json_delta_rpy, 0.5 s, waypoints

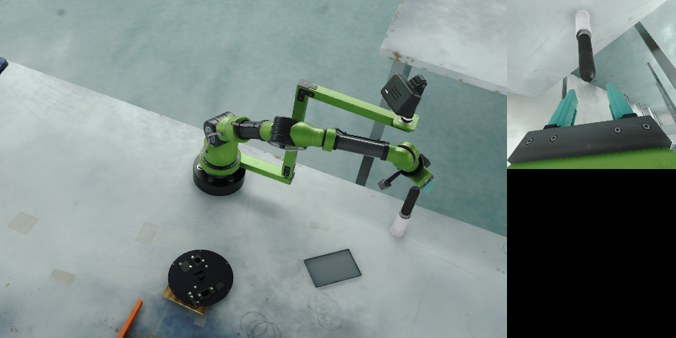R -45 596 1003, -50 32 -81, -54 -84 0, 54. Camera 1297 494 2383, -64 -19 -75, -37 92 9

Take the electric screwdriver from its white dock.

{"arm": {"position": {"x": 0.8, "y": 0.6, "z": -23.1}, "grip": 0.52}}
